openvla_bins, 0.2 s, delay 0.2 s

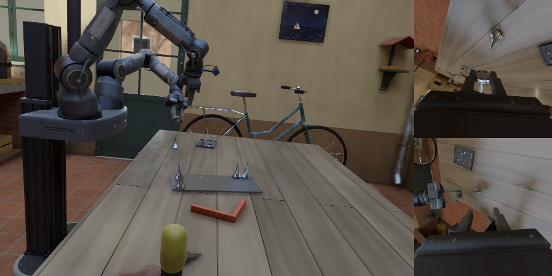R -77 -163 1275, -19 70 68, 20 71 -67, 44. L -143 -94 1498, 10 86 -50, 78 24 58, 32. Base. Camera 415, 9 -97 -23

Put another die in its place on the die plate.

127 129 129 129 127 127 102 135 126 94 104 145 102 0 128 128 128
